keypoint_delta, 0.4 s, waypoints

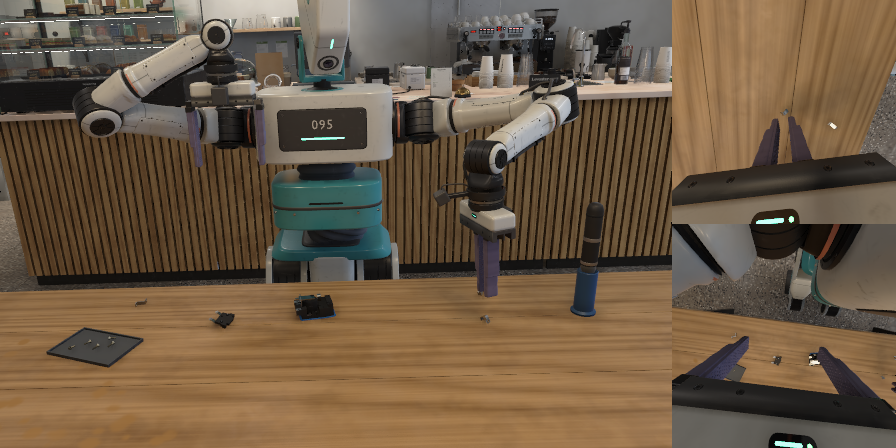R -241 251 1182, 0 100 0, 100 0 -2, 128. L 278 478 973, 6 100 -1, -24 3 97, 17. Base. Camera 552, -1 33 95, 100 4 0

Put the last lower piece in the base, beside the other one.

R500500500 L498506505524500489486499489 B500500500
